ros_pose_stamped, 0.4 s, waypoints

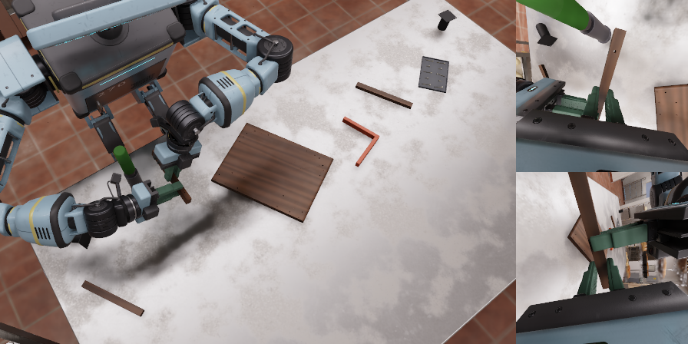R 497 -62 921, 0 94 -34, 1 34 94, 18. L 454 -51 925, -1 -35 -94, 0 94 -35, 13. Base. Camera 1039 -201 1961, -39 29 -88, 59 81 1
right_pose: {position: {x: 0.4968, y: -0.0622, z: 0.9213}, orientation: {x: -0.006, y: -0.818, z: -0.575, w: 0.001}}
right_gripper: {position: 0.0183}
left_pose: {position: {x: 0.4542, y: -0.0513, z: 0.9246}, orientation: {x: 0.001, y: -0.984, z: 0.179, w: 0.005}}
left_gripper: {position: 0.0126}
base: {forward: 0.0000, left: 0.0000, turn_left: 0.000}

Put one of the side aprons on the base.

right_pose: {position: {x: 0.4964, y: -0.0629, z: 0.9221}, orientation: {x: -0.005, y: -0.818, z: -0.576, w: 0.001}}
right_gripper: {position: 0.0403}
left_pose: {position: {x: 0.4544, y: -0.0506, z: 0.9245}, orientation: {x: 0.002, y: -0.984, z: 0.178, w: 0.005}}
left_gripper: {position: 0.0000}
